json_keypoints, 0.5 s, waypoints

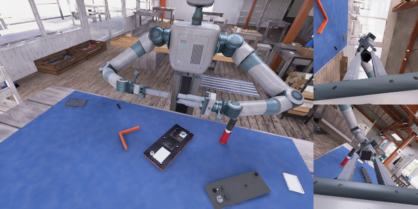R 469 -63 291, -1 100 -1, 87 1 50, 50. L 476 8 288, 0 -100 0, 26 0 97, 30. Base. Camera 1121 57 726, -77 -20 -61, -29 96 4
{"right": {"points": [470.1, -183.2, 291.4, 438.6, -63.6, 273.2, 499.2, -62.8, 308.2]}, "left": {"points": [475.8, 128.4, 287.8, 482.2, 8.5, 312.4, 469.3, 8.4, 264.1]}, "base": [0.0, 0.0, 0.000]}

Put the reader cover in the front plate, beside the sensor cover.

{"right": {"points": [471.8, -137.1, 290.8, 440.2, -17.6, 272.6, 500.9, -16.7, 307.5]}, "left": {"points": [475.8, 128.4, 287.9, 478.4, 8.4, 298.1, 473.1, 8.4, 278.4]}}
